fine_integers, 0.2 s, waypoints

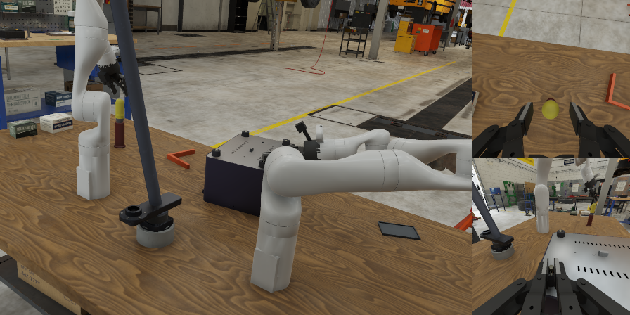R 339 -138 195, -39 89 -24, 91 40 -1, 8. L 406 618 239, 49 8 -87, 16 -99 0, 57. Camera -730 -706 627, 79 51 -35, 57 -82 10
33887,-13791,19527,-10361,-15830,-8016,838,40598,61761,23882,-29909,-2389,-7967,5657

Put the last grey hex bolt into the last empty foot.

33867,-13885,19328,-10404,-15766,-7962,0,40625,61791,23982,-29908,-2391,-7965,5656
